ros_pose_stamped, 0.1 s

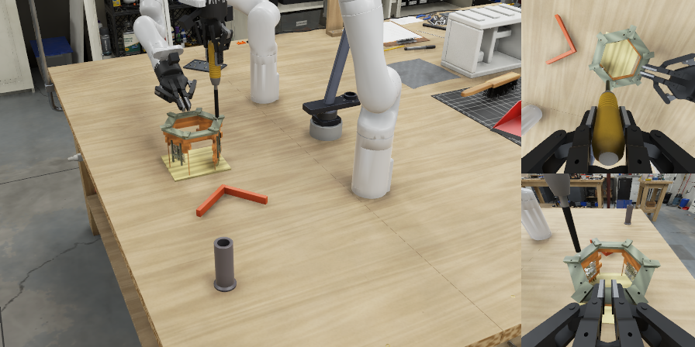R 428 -75 154, -3 91 -42, 100 3 0, 8. L 365 21 318, 1 2 -100, 29 -96 -1, 30. Camera 864 1395 827, -36 -78 -51, -91 42 0
right_pose: {position: {x: 0.4278, y: -0.0748, z: 0.1542}, orientation: {x: -0.585, y: -0.604, z: -0.377, w: 0.387}}
right_gripper: {position: 0.0080}
left_pose: {position: {x: 0.3646, y: 0.0215, z: 0.3181}, orientation: {x: -0.989, y: -0.147, z: -0.005, w: 0.008}}
left_gripper: {position: 0.0299}

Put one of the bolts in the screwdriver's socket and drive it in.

right_pose: {position: {x: 0.4278, y: -0.0747, z: 0.1543}, orientation: {x: -0.585, y: -0.605, z: -0.377, w: 0.387}}
right_gripper: {position: 0.0090}
left_pose: {position: {x: 0.3649, y: 0.0213, z: 0.3202}, orientation: {x: -0.989, y: -0.147, z: -0.005, w: 0.008}}
left_gripper: {position: 0.0000}
